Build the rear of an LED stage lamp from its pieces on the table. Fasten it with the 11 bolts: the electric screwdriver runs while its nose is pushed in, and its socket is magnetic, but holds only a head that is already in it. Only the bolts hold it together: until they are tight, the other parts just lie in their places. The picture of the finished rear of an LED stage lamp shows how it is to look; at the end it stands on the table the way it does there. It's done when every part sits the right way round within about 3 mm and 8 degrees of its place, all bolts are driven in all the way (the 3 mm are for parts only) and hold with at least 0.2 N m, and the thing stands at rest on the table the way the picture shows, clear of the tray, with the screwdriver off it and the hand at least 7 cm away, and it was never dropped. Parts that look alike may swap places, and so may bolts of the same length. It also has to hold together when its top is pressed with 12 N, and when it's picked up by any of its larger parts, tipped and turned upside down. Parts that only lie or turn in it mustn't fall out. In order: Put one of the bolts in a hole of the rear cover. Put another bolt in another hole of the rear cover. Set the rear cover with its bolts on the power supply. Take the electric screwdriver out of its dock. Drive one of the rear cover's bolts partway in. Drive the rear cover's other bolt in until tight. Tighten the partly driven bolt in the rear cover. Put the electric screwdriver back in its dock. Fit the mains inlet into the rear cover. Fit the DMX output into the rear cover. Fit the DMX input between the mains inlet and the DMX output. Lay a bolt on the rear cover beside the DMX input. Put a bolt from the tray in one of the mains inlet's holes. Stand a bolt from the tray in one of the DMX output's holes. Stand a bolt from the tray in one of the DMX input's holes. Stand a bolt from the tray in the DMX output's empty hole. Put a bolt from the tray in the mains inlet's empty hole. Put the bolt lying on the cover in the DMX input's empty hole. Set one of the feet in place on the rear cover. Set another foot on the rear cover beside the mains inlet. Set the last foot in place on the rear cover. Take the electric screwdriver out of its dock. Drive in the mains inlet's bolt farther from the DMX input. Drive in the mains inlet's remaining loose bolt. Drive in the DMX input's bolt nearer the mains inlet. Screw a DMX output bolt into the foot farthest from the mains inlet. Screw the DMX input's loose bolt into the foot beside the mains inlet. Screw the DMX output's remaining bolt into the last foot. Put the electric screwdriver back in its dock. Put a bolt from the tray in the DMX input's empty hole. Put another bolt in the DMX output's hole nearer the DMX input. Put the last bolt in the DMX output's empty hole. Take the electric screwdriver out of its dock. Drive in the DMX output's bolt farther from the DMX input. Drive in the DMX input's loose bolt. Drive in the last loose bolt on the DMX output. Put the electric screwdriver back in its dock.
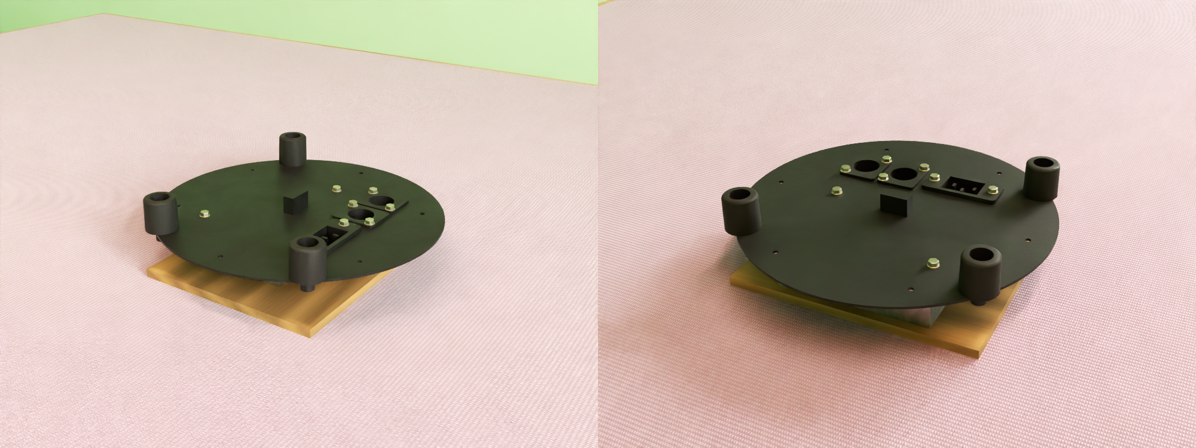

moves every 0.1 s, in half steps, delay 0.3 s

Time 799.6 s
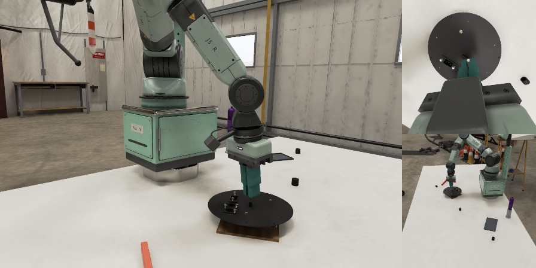C511 R532562407518598511553500415006e469443407

R482498507507528484500
R478498509504532490500
R476500509502536496500
R474500511500538500500
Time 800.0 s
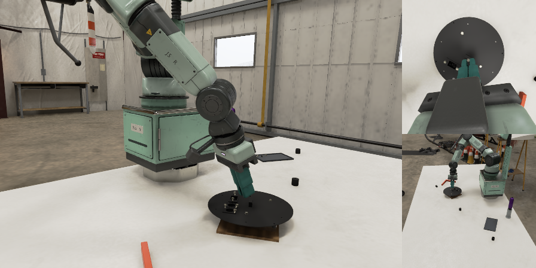C511 R530561408537592515538500408006e453447407

R474500511500536504500
R474500511500536504500
R474502511500538506500
R476504507500536506500
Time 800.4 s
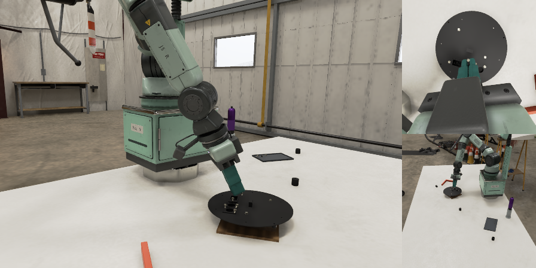C511 R524561410541591505512500401006e464435412

R478508507500534506500
R480510507500528504500
R486512505500520504500
R492514502500512502500
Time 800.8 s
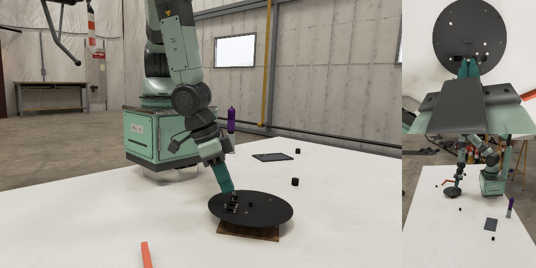C511 R519563412537593493482500402006e482428418

R498512502
R500508502
R500504500
hold
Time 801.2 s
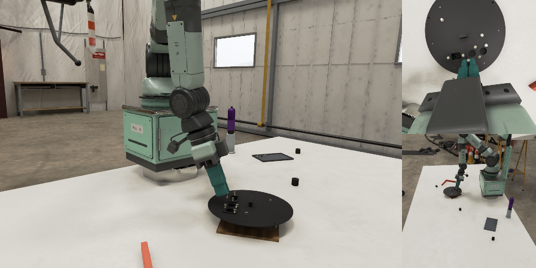C511 R517565413536593491475500403006e488429417

hold
hold
hold
hold
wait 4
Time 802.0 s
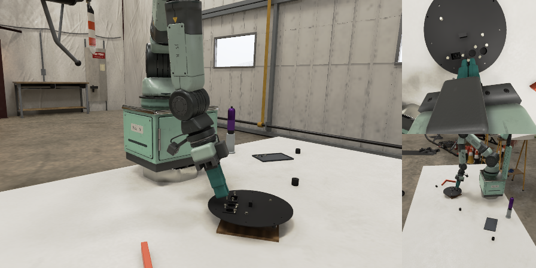C511 R517565413536593491475500403006e488429417

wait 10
R500502498
R502506498
R502508498
R500508498
R500506500
R500506500
R500508500
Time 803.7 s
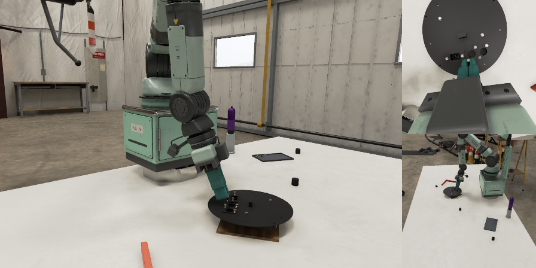C511 R517567412536593491475500403006e488431416

R500508500
R500508502
R500506502
R500506500
